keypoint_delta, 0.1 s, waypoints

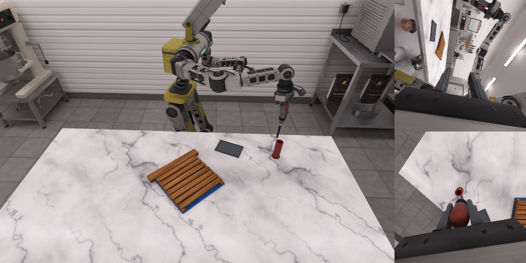R 413 687 924, 16 98 -13, -62 0 -79, 32. L 259 749 1459, -32 -1 -95, 0 -100 1, 40. Base. Camera 987, -1 65 76, 100 1 0

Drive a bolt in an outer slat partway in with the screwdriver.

R437498492477500470512500524 L499500500 B500500500
